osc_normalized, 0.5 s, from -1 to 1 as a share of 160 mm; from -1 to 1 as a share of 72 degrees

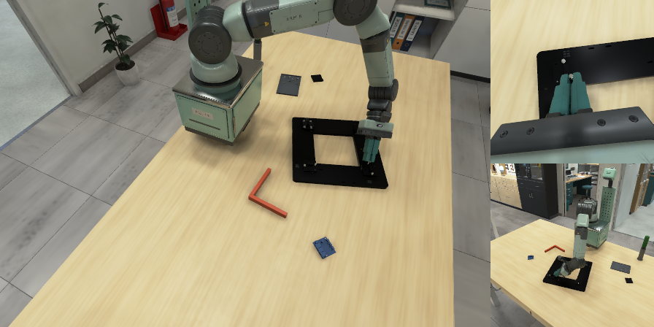R 530 22 50, 15 -70 -70, -94 -32 12, 6. Camera 394 -654 743, -26 55 -79, 91 42 -1

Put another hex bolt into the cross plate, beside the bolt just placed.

[0.001, 0.003, -0.018, -0.002, -0.004, 0.000, 0.87]
